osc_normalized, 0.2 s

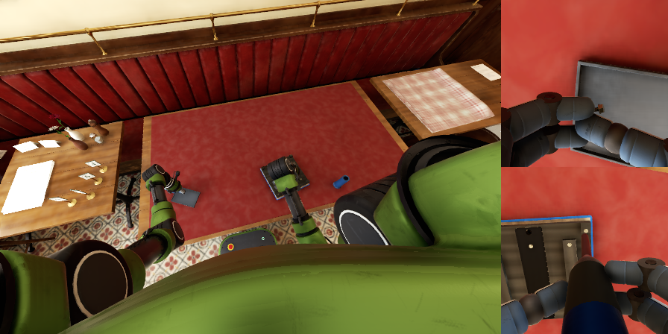R 344 -244 959, -1 3 -100, -25 97 3, 18, tips 0 -16 127, 12 22 131, -12 15 130. L 498 342 789, 12 23 -97, -46 -85 -25, 0, tips 0 2 127, 12 -2 129, -12 -3 130. Base. Camera 94 -14 1737, 43 -10 -90, -23 -97 0

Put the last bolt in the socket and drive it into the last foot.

[-0.011, -0.236, 0.053, -0.003, -0.013, -0.165, 0.96, 0.000, 0.000, 0.000, 0.000, 0.000, 0.000, 0.000, 0.000, 0.000, 0.000, 0.000, 0.000, 0.000, 0.000, 0.000, 1.00, 0.000, 0.000, 0.000, 0.000, 0.000, 0.000, 0.000, 0.000, 0.000, 0.000, 0.000, 0.000]
